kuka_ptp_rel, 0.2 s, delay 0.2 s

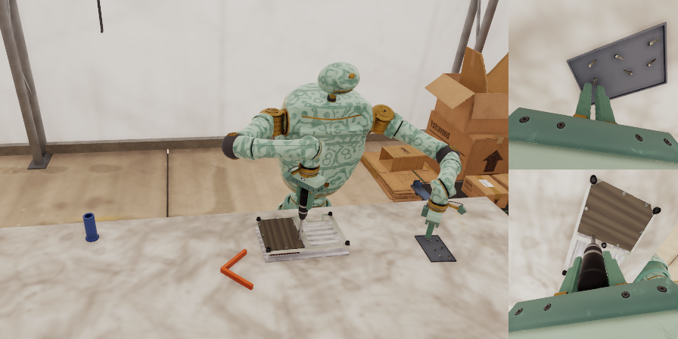R joints 108 43 -80 100 -131 128 68, 528 -207 201, 0 0 -100, -82 -57 0, 34. L joints 77 51 -67 96 -143 112 55, 542 302 31, 0 0 -100, 78 -62 0, 8. Torso joints 210. Base. Camera 1696 -625 1013, -86 17 -49, 17 98 4

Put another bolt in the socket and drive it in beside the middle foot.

R: PTP_REL {A1 -0.32, A2 0.18, A3 0.01, A4 0.16, A5 -0.07, A6 -0.28, A7 0.11}
R: GRIP(0.0)
L: GRIP(9.2)
